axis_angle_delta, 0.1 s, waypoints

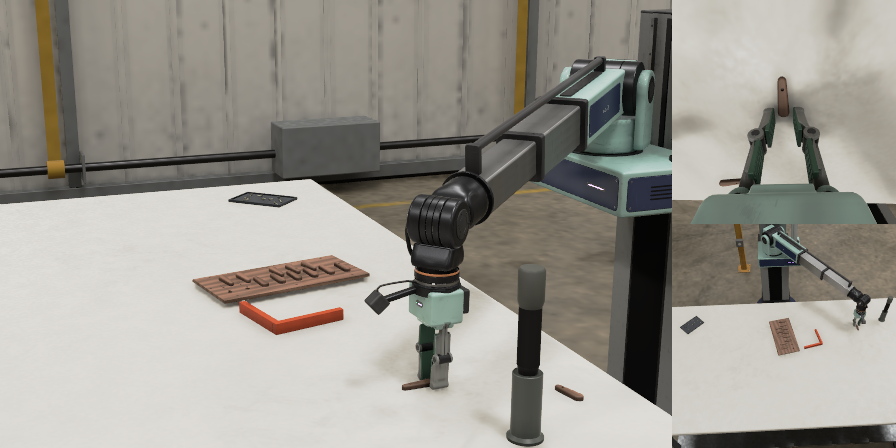R 699 573 16, 2 0 -100, 8 -100 0, 24. Base. Camera 1271 1816 601, -31 -91 -26, -95 33 -1

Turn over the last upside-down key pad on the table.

position: 0.0 -0.1 0.0; rotation: -0.26 0.96 -0.04 1.3; gripper: 2.0
base: 0.0 0.0 0.0
